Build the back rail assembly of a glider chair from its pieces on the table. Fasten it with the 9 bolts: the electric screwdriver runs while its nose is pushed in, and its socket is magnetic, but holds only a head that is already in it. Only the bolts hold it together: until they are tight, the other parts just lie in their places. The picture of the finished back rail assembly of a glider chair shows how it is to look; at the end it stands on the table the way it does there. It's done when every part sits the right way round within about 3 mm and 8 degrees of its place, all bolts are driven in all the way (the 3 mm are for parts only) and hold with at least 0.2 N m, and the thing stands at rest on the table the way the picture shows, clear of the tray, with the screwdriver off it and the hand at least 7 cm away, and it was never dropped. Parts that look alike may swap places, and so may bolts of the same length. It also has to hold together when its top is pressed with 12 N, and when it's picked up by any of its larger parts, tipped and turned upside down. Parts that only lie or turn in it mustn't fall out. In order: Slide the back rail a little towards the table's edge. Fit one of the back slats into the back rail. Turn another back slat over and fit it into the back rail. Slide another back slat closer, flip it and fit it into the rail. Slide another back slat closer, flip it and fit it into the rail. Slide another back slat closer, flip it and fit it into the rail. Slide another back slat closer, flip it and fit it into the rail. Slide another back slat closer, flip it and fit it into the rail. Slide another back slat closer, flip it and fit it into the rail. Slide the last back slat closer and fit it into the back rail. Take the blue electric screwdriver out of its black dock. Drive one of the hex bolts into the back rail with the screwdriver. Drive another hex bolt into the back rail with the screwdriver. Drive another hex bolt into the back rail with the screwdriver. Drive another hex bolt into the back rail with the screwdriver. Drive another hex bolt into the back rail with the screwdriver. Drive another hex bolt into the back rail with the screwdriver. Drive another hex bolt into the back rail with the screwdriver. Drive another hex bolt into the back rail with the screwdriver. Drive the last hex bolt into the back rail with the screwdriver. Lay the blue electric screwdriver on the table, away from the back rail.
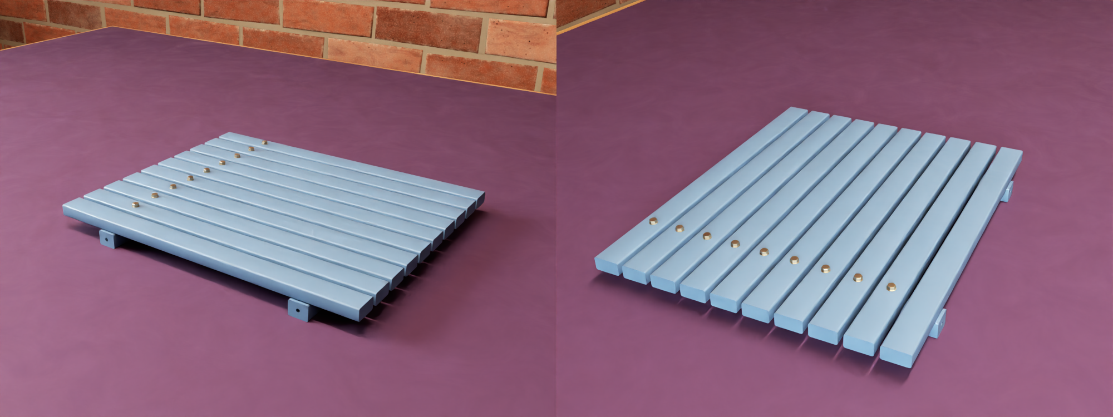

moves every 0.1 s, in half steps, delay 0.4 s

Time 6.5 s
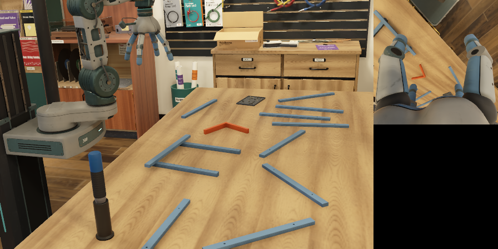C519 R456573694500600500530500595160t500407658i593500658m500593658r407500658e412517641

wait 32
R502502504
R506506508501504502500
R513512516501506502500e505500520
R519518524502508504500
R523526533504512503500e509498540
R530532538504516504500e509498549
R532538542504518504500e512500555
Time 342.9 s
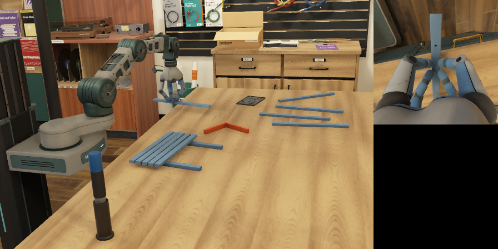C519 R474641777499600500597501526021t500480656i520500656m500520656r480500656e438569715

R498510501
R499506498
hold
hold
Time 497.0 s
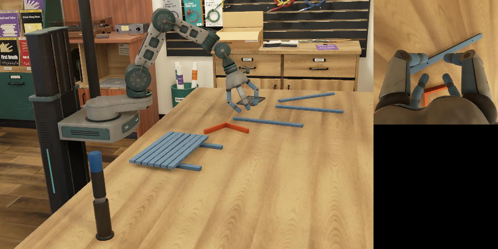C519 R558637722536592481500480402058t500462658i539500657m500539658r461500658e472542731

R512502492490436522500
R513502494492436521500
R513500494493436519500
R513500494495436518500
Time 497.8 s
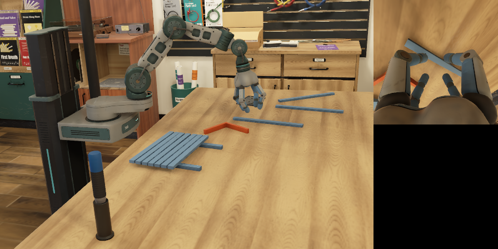C519 R562638719517598491583481448058t500462658i539500657m500539658r461500658e483549723

R509502495502448512500
R506500494503458510500
R508500498502464508500
R506504498502472506500
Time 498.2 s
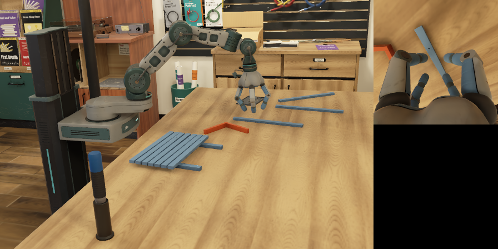C519 R565638718507600496599492493058t500462658i539500657m500539658r461500658e489554719

R503508497503480503500
R503510497503488501500
R502512499501494502500
R501512502
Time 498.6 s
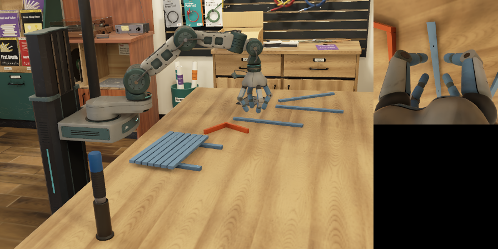C519 R566638718501600499597499523058t500462658i539500657m500539658r461500658e494560717

R500508500
hold
R500502500
hold
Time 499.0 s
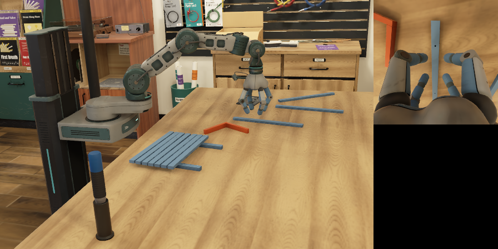C519 R566641717499600500595501531058t500462658i539500657m500539658r461500658e495562716

hold
hold
hold
hold
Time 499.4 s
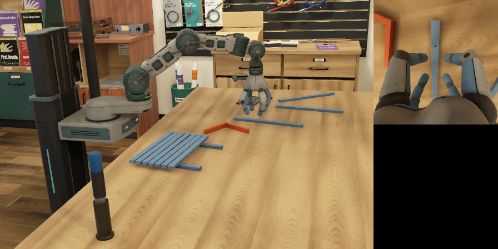C519 R566641717499600500595500531058t500462658i539500657m500539658r461500658e496563716

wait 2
R501496497
R506488494
R508490491500502500500
R505502494
R503508497
R502508499
hold
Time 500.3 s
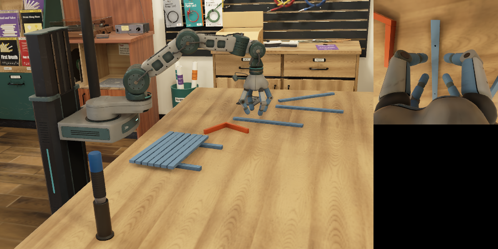C519 R567640717500600500595500531058t500462658i539500657m500539658r461500658e496563716

R500502500
hold
hold
hold
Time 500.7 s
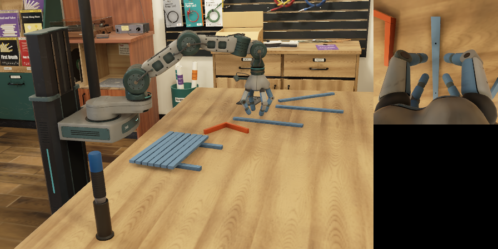C519 R568641716499600500595501530058t500462658i539500657m500539658r461500658e497565715

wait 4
R500506500
R499516498
R501526497
R501530497
R502528499
R500522500
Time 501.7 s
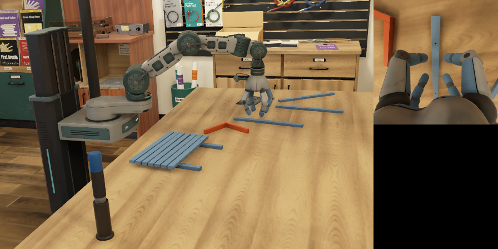C519 R568642716500600500595500530058t500462658i539500657m500539658r461500658e497565715

R500516500
R500514500
R500510500
R500506500
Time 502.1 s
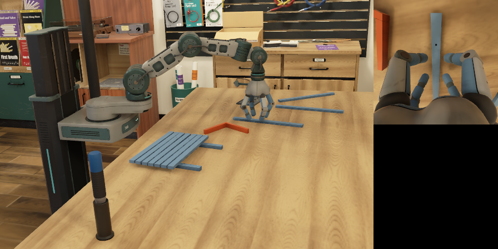C519 R568648715499600500595501530058t500462658i539500657m500539658r461500658e498567715

hold
R500504500
hold
hold
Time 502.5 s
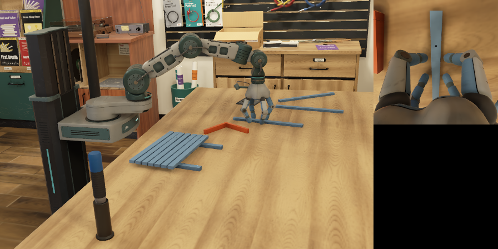C519 R568651716499600500595501530058t500462658i539500657m500538658r461500658e499568715

R500502500500500500500
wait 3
R500500500
R500496500t500500499
R500494500
hold
hold
Rt500503501i495500500m500495500r505500500
hold
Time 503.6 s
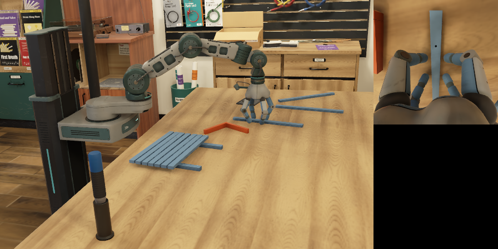C519 R568650716500600500595500530058t500462658i539500657m500538658r461500658e498567715

Rt500504501m500495500r505500500
Rt500505500i495500500m500495500r505500500
Rt500506500i496500500m500495500r505500500
Rt500506500i496500500m500495500r505500500
Rt500506500i496500500m500495500r505500500
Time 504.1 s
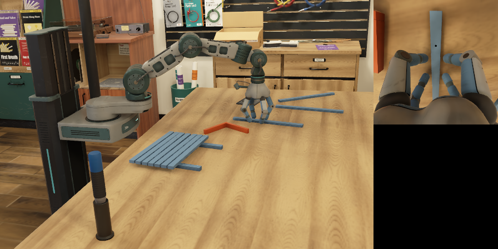C519 R568650716500600500595500530053t500464658i536500657m500536658r464500658e498567715

Rt500506500i496500500m500495500r505500500
Rt500506500i496500500m500495500r505500500
Rt500506500i496500500m500495500r505500500
Rt500500499i496500501m500499500r506500500
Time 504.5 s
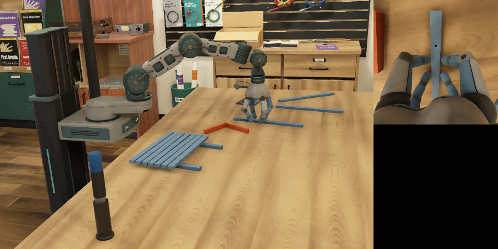C519 R568650716500600500595500530041t500470658i531500657m500530658r470500658e498567715

Ri495500500r500500499
Rt500506498i496500498m500493497r505500498
Rt500511497i490500495m500486495r512500495
Rt500508498i493500496m500490496r510500496
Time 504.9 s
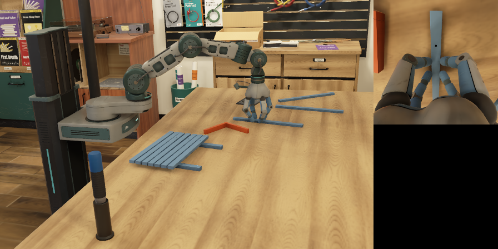C519 R568650715500600500595500530031t500476658i526500657m500526658r475500658e498567715

hold
Rt500504498m500494497
Rt500505498i495500498m500493497r507500497
Rt500506498i494500498m500491497r508500497
Rt500507497i492500497m500490496r509500496
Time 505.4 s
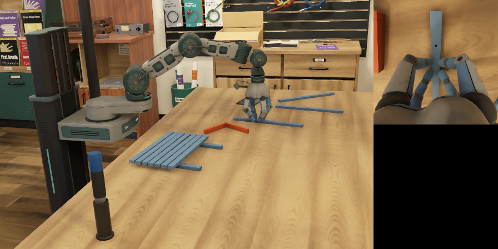C519 R568649715500600500595500530022t500480657i521500656m500521657r480500656e498567715

Ri491500496m500489495r510500495
Rt500508496i490500495m500488494r511500494
Rt500509496i489500495m500486494r513500494
Rt500510495i488500494m500485493r514500493
Ri487500494m500484492r515500493
Rt500511495i486500493r515500492
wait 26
R500498500
R500492500
R500480500
R498470501
R499460503
R498454507
R490462522
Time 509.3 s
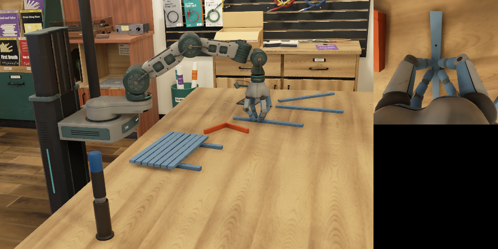C519 R568648716500600500595500530021t500480657i521500656m500521657r480500656e498567715

R479472540500502500500
R469486560
R462494573
R457498585
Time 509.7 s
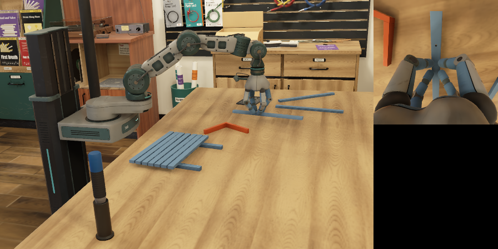C519 R568640717500600500595500530021t500480657i521500656m500521657r480500656e497564715

R455498592
R454498594
R454500594500502500500
R454500594
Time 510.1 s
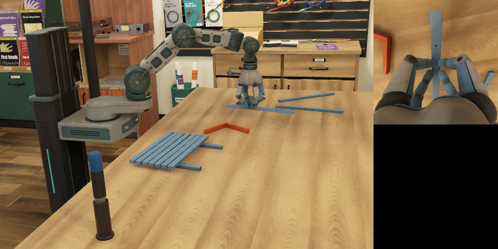C519 R561638730500600500596500529021t500481657i521500656m500521657r480500656e492558721

R452500595
R452502595
R453502597
R455500596
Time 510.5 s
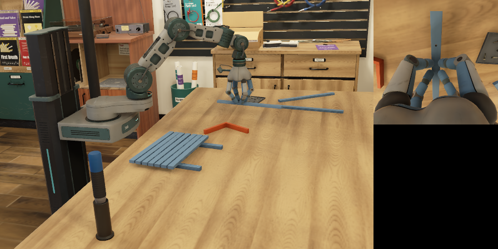C519 R551638750500600500596500528021t500481657i521500656m500521657r480500656e485552731

R454500594
R454500594500502500500
R454500594
R454500594
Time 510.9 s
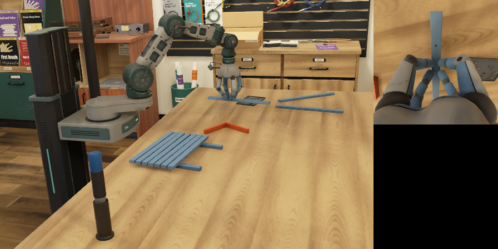C519 R541638770500600500596500528021t500481657i521500656m500521657r480500656e480549741

R453500592
R453500592502500499500
R454500594
R456502593
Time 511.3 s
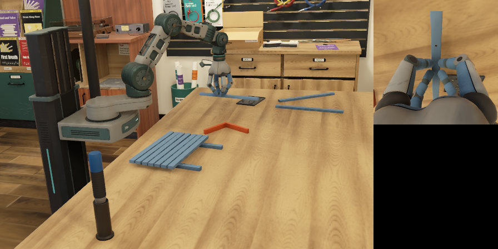C519 R532638790500600499596500527021t500481657i521500656m500521657r480500656e475549751

R456500593500502500500
R454502594
R454502594
R454502594
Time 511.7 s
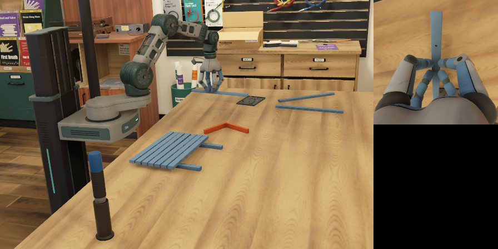C519 R522638810501600500596500527021t500481657i521500656m500521657r480500656e471550762

R455500592
R457500589
R460500586502502499500
R465502576
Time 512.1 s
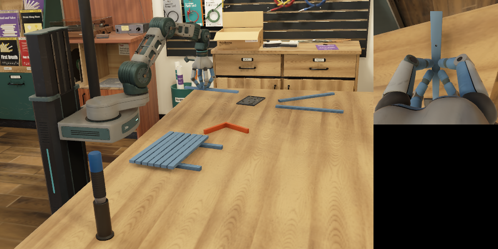C519 R512639830500600499597500526021t500481657i521500656m500521657r480500656e467555775

R471506561
R480514544
R486522529
R491524518
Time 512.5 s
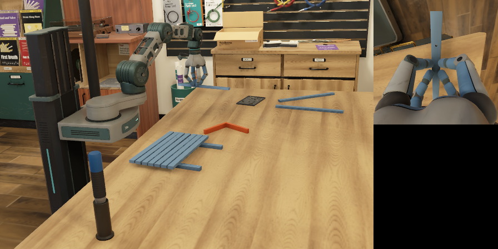C519 R503639848500600500597500525021t500481657i521500656m500521657r480500656e463562788

R495524510
R497520505
R498514501
R500508500
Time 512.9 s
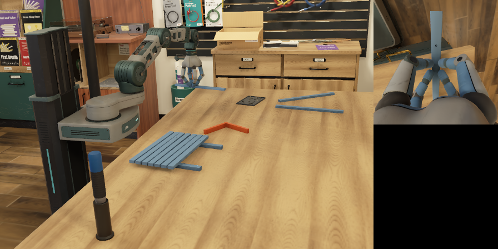C519 R499643857500600500597500525021t500481657i521500656m500521657r480500656e461569796

R502506499500500500500
hold
hold
hold
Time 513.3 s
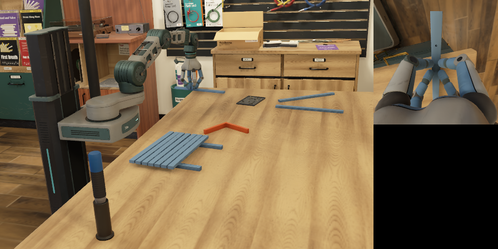C519 R499647858500600500597500525021t500481657i521500656m500521657r480500656e461570797

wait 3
Rt500512494i483500492m500481490r518500491
R500504500t500520489i473500484m500470482r528500483
R498508501t500523486i468500479m500466477r533500478
R497510499
R499508498
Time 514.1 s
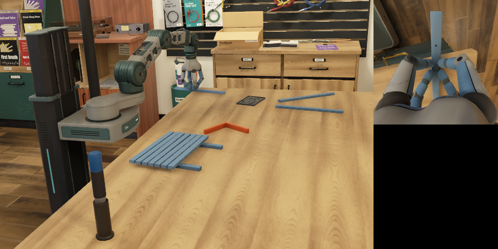C519 R499647858500600500597500525021t500481657i521500656m500521657r480500656e461571797

R502504499
R502504499
R500502500t500517490i475500485m500473483r526500484
Rt500504497i491500495m500490494r509500495
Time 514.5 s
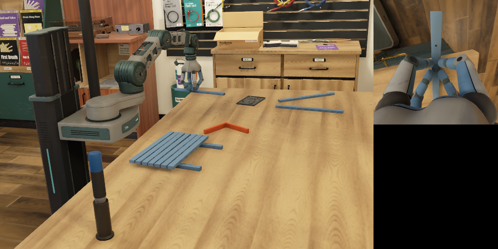C519 R499649858500600500597500525021t500481656i521500656m500521657r481500656e461571797

Rt500493501i504500501m500504500r494500501
Rt500491501i507500502m500507501r492500502
Rt500490502i508500503m500508502r490500502
Rt500494501i508500502m500508502r491500502
Rt500499500i503500501m500504501r497500500
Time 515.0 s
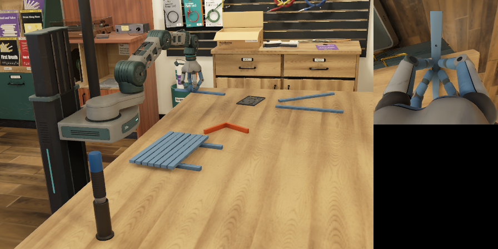C519 R499649858501600500597499525021t500481656i521500656m500521656r480500656e461571797

Rt500496500i505500500m500505500r495500500
Rr497500500
R500498500r497500500
Rt500499500
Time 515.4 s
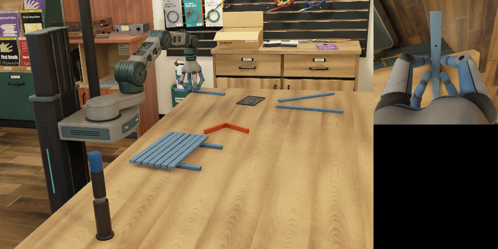C519 R499650858500600500597500525039t500471658i529500658m500528658r471500658e461572797

Rt500496500i504500500m500505500r496500500
R500498500t500494500i506500500m500506500r494500500
R498496501
R491496505
R480496510
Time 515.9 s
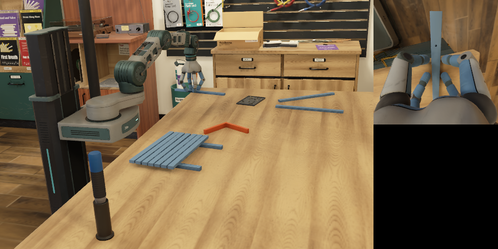C519 R499649858500600500597500525046t500467658i533500658m500532658r468500658e461572797

R468498518
R461498523
R457500524
R459500523
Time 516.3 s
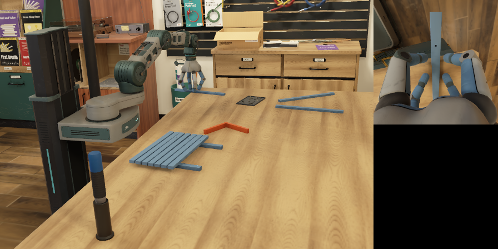C519 R498649858500600500597500525057t500462658i538500658m500538658r462500658e461571798

R463500522
R468502518
R477508513
R482510510
